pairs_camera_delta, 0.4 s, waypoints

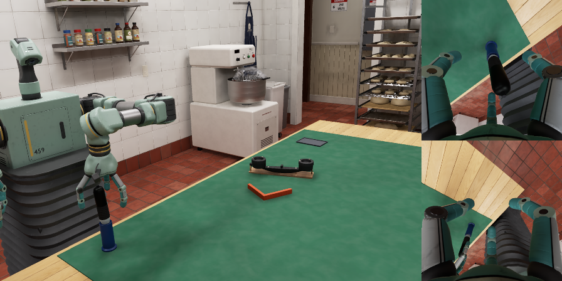R -512 179 858, 4 95 30, -81 -14 57, 70, tips 0 -43 145, 37 21 145, -37 21 146. L -322 172 1127, -3 92 38, -80 21 -57, 118, tips 0 67 147, 58 -33 147, -58 -33 146. Base. Camera 671, -5 -95 -30

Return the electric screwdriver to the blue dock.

R: position x=+0 y=+0 z=+0 rotation rx=-0.1 ry=+0.0 rz=+0.0 grip=-1 thumb thumb_x=+0 thumb_y=+0 thumb_z=+0 index index_x=+0 index_y=+0 index_z=+0 middle middle_x=+0 middle_y=+0 middle_z=+0 | L: position x=-5 y=-73 z=-23 rotation rx=+0.1 ry=+0.1 rz=+0.0 grip=+1 thumb thumb_x=+0 thumb_y=+1 thumb_z=+0 index index_x=+1 index_y=+0 index_z=+0 middle middle_x=+0 middle_y=+0 middle_z=+0 | base forward=+0 left=+0 turn_left=+0.0
